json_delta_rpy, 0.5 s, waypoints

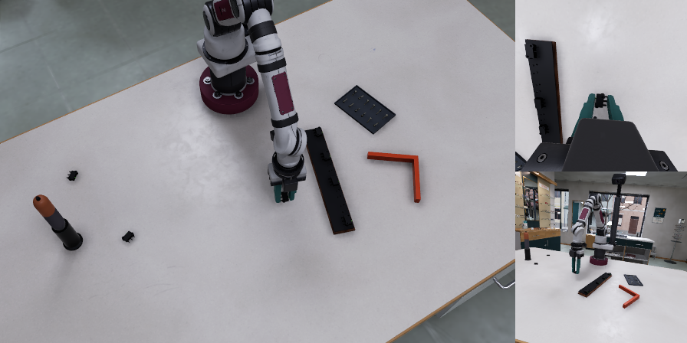R 405 -65 63, 0 -1 -100, -33 -94 1, 23. Camera 888 -409 1184, -44 25 -86, 50 86 -1

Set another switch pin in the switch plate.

{"arm": {"position": {"x": 36.8, "y": 102.8, "z": -7.7}, "rotation": {"roll": 0.6, "pitch": -0.4, "yaw": -1.9}, "grip": 0.25}}
